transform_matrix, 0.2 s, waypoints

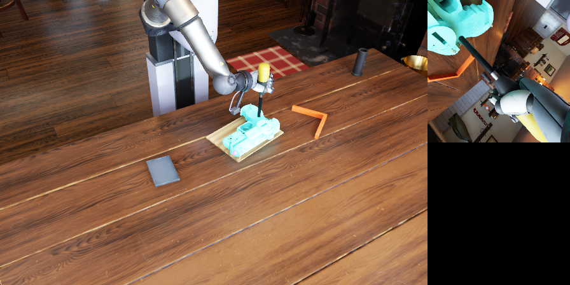R 484 61 203, 56 80 -21, -83 54 -17, 0, tips 31 50 88, 16 28 68, 5 27 66, -7 24 62. Base. Camera 1259 -654 884, -63 39 -67, 52 85 1
matrix: 0.019 -0.825 0.564 0.484 -0.266 0.540 0.799 0.061 -0.964 -0.165 -0.209 0.203; gripper: 0.000; thumb: 0.031 0.050 0.088; index: 0.016 0.028 0.068; middle: 0.005 0.027 0.066; ring: -0.007 0.024 0.062
base: 0.000 0.000 0.000

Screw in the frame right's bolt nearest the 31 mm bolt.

matrix: 0.012 -0.826 0.563 0.485 -0.261 0.541 0.799 0.097 -0.965 -0.156 -0.209 0.198; thumb: 0.028 0.061 0.081; index: 0.015 0.036 0.042; middle: 0.005 0.035 0.042; ring: -0.009 0.036 0.038
base: 0.000 -0.001 0.000
